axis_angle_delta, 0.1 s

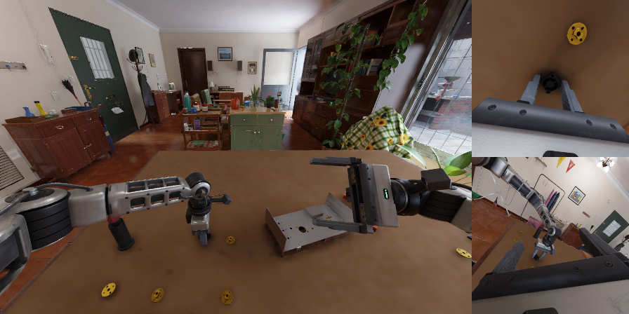R 378 -169 295, 12 99 1, 69 -9 72, 110. L 488 103 16, 0 0 -100, -100 -9 0, 40. Base. Head -1 27. Camera 131 -1 500, 89 -1 -46, -1 -100 0

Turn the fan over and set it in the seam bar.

right position: -0.3 3.4 -1.1; rotation: 0.36 0.92 0.16 10.9
left position: 0.0 0.0 0.0; rotation: 0.20 -0.97 -0.16 0.1; gripper: 3.4
